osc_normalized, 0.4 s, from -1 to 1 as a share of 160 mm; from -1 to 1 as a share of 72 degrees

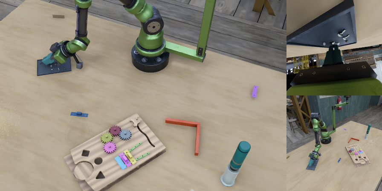R 221 -404 23, 23 -78 -58, 96 28 0, 5. Camera 936 397 993, -57 -26 -78, -42 91 0

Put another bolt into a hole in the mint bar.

[0.017, 0.021, 0.120, 0.015, -0.016, 0.000, 1.00]
